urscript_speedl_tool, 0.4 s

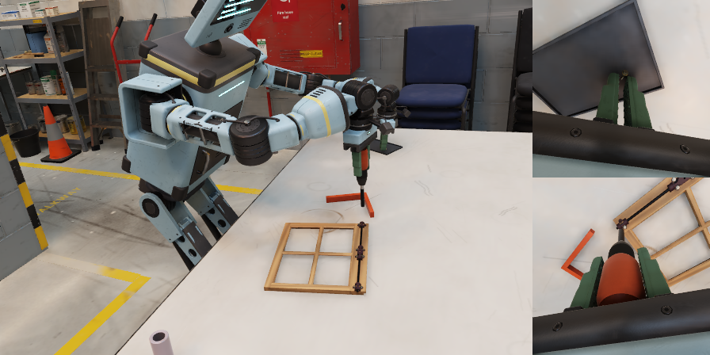R 200 560 1206, 0 100 0, -59 0 -81, 38. L 381 736 1771, -10 99 0, 0 0 -100, 8. Base. Camera 755, -5 42 91, 99 11 0

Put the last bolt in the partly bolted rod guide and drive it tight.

speedl(in_tool([0.000, 0.000, 0.000, 0.00, 0.00, 0.00]), a=5) # right
rq_move(255) # right
speedl(in_tool([0.001, 0.000, 0.009, 0.00, 0.00, 0.00]), a=5) # left
rq_move(234) # left
set_base([0.000, 0.000, 0.000])
